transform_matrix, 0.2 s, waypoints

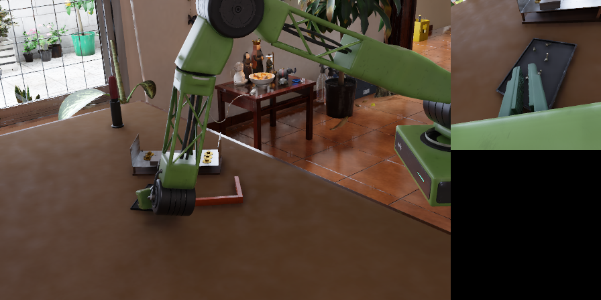R 896 49 29, 41 -83 -38, -90 -44 0, 10. Base. Camera 608 1386 725, 5 -92 -39, -100 -4 -4
matrix: 0.170 -0.897 0.409 0.896 -0.342 -0.443 -0.829 0.049 0.924 0.001 -0.382 0.029; gripper: 0.010
base: 0.000 0.000 0.000

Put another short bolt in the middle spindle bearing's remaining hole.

matrix: 0.167 -0.900 0.401 0.898 -0.343 -0.435 -0.832 0.049 0.924 0.001 -0.382 0.024
